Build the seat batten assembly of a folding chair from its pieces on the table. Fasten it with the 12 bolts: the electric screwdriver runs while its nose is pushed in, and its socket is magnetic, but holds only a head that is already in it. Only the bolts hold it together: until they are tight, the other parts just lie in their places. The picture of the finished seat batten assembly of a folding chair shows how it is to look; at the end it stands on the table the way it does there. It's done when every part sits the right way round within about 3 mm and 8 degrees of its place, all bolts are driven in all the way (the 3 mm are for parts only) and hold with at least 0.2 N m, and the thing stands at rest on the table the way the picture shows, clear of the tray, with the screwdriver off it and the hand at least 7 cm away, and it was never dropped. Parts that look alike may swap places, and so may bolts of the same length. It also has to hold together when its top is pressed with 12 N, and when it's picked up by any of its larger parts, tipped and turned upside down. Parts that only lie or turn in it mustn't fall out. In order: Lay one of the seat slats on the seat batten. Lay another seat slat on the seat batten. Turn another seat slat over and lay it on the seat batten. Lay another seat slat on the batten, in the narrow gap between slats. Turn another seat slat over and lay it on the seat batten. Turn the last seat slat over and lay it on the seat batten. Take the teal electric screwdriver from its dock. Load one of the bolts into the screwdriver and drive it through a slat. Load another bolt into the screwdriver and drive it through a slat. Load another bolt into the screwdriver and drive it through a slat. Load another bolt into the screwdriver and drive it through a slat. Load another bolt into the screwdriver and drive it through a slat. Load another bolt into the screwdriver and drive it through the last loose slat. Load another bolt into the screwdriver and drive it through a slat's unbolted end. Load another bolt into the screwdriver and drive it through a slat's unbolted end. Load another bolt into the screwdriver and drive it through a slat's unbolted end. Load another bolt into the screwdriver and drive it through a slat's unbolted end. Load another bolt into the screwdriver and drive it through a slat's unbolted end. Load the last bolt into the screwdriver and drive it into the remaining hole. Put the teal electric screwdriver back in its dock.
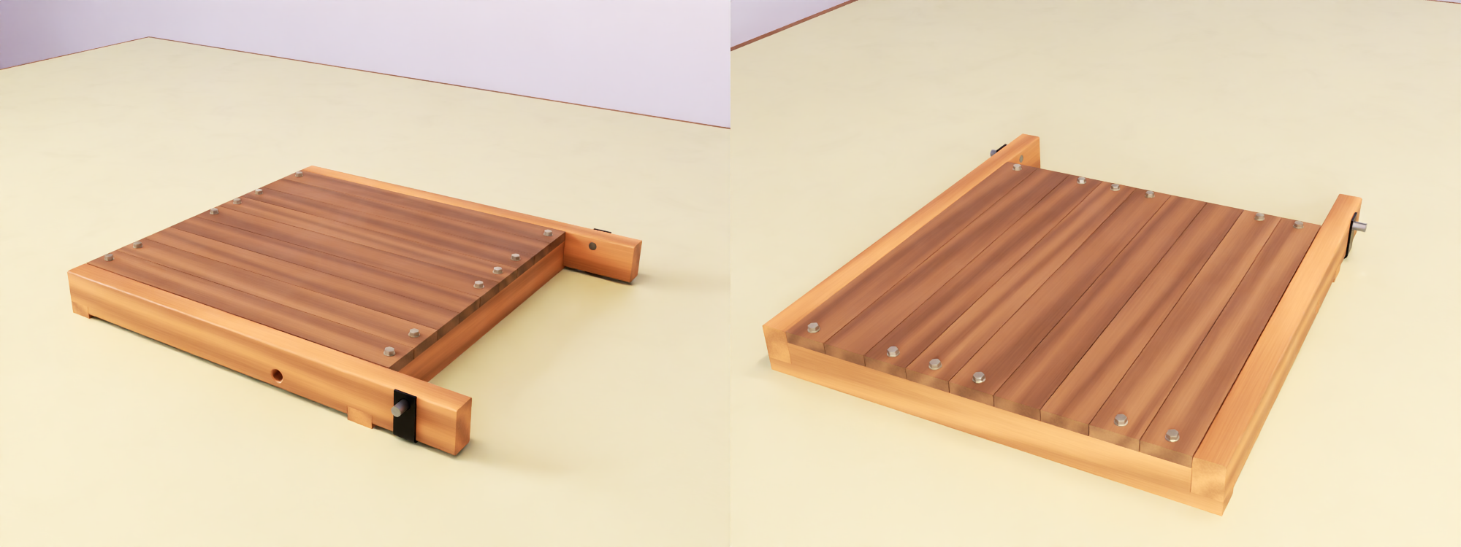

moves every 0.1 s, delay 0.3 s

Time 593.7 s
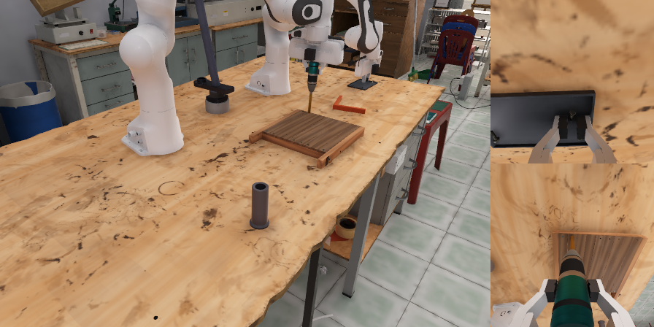C530 R557593577500600500581500442036e465485529 L647638701501600499568500574010e584496683

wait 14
L500500500500500500497
hold
hold
L500500500500500500497
hold
hold
hold
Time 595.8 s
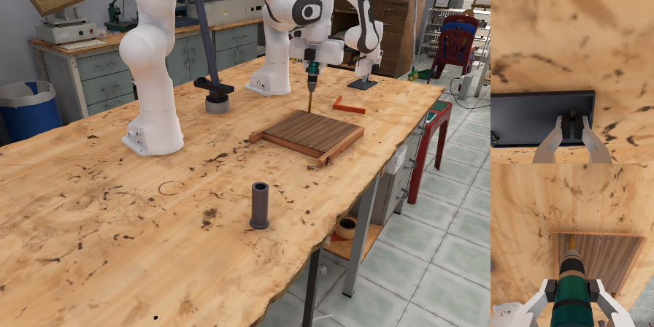C530 R557593577500600500581500442036e465485529 L647638701501600499568500574004e584496683

hold
L500500500500500500504
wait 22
L500497500
L500490501
L499480500500499500500
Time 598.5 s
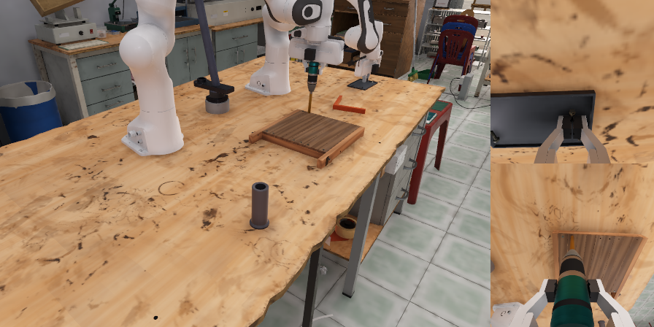C530 R557593577500600500581500442036e465485529 L647638701501600499568500574002e584496683

L496469494500498502500
L491465484501497504500
L485474469501494507500
L478487456501491510500
L475497449502490512500
